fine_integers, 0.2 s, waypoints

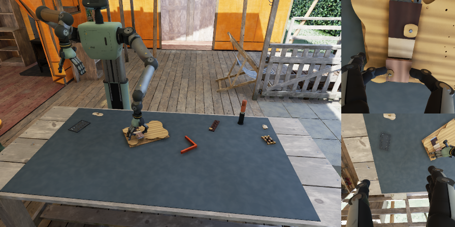R 573 -15 513, 0 0 -100, 0 100 0, 126, tips 0 -75 145, 23 74 147, 0 74 147, -23 74 147. L 565 376 43, 2 -2 -100, -50 86 -2, 45, tips 0 33 130, 23 -78 145, 0 -30 132, -23 -77 145. Base. Camera 1810 735 987, -85 -9 -52, -10 99 0
57323,-1460,51348,-2,-31392,55,12610,0,-7531,14509,2303,7366,14673,0,7366,14673,-2303,7366,14673,56476,37564,4267,-8128,30217,-335,4507,0,3262,12980,2303,-7803,14509,0,-3015,13157,-2303,-7722,14496,0,0,0

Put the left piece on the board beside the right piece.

57297,-1445,51354,-1,-31393,62,12610,0,-7529,14510,2303,7361,14675,0,7361,14675,-2303,7361,14675,56509,37634,3423,-8116,30169,-638,3018,0,2781,12796,2303,-7795,14518,0,-2415,12857,-2303,-7800,14501,0,-8,-4
